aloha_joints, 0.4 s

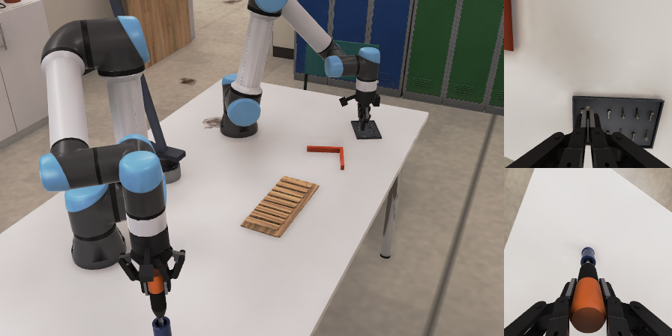R joints -47 -8 117 110 90 12, 436 -635 215, 1 -2 -100, -86 -50 0, 33. L joints -36 13 124 136 88 -6, 517 574 48, 0 -3 -100, -49 87 -3, 2. Camera 1015 -1300 1013, -40 76 -52, 89 45 -2
[-0.624, 0.235, 2.158, 2.377, 1.538, -0.113, 0.02, -0.824, -0.144, 2.051, 1.913, 1.577, 0.217, 0.39]

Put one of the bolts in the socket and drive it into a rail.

[-0.598, 0.160, 2.217, 2.244, 1.361, 0.153, 0.00, -0.817, -0.192, 1.893, 1.706, 1.576, 0.225, 0.17]
